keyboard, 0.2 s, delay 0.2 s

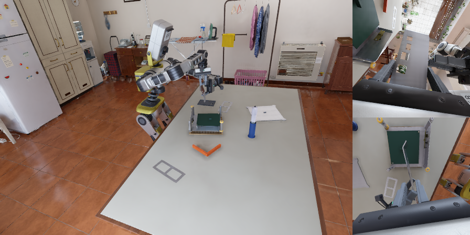R 141 573 1391, 0 100 0, -100 0 -6, 24. L 144 636 1428, -69 1 -73, -1 -100 -1, 82. Base. Camera 873, -5 52 85, 100 9 0

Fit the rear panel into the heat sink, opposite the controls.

R> f11 L> f1 j1 x12
